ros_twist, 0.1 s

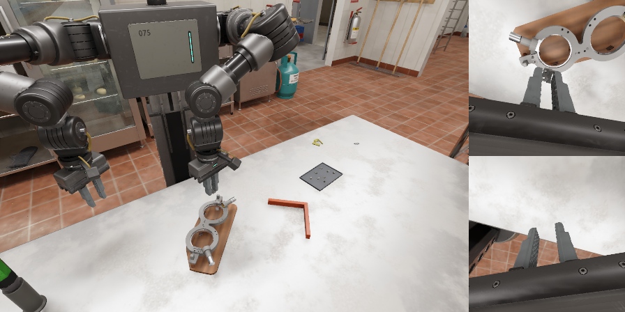R 429 -298 154, 0 0 -100, 65 -76 0, 25. L 487 13 123, -2 0 -100, 40 -92 -1, 15. Base. Camera 1018 -119 642, -75 29 -59, 38 93 -2

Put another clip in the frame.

right_twist: {linear: {x: 0.000, y: 0.000, z: 0.000}, angular: {x: 0.00, y: 0.00, z: 0.00}}
right_gripper: {position: 0.025}
left_twist: {linear: {x: 0.200, y: -0.048, z: -0.038}, angular: {x: -0.03, y: -0.04, z: -0.76}}
left_gripper: {position: 0.012}
cmd_vel: {linear: {x: 0.000, y: 0.000}, angular: {z: 0.00}}
